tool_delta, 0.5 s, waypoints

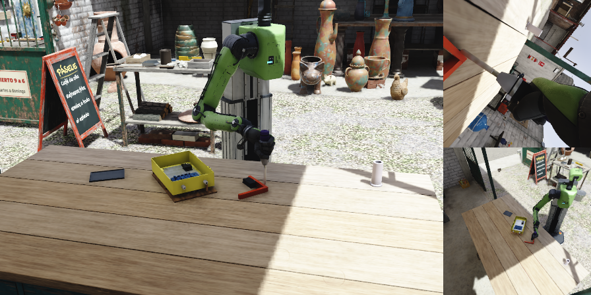R 138 654 1585, -15 11 -98, 99 8 -14, 0, tips 36 63 103, 20 35 71, 6 34 70, -9 30 66. Base. Camera 1590, -1 37 93, 100 3 0

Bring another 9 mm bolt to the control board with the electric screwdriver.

R498497498500499497500t499503499i502510485m500509489r500511486 B500500500
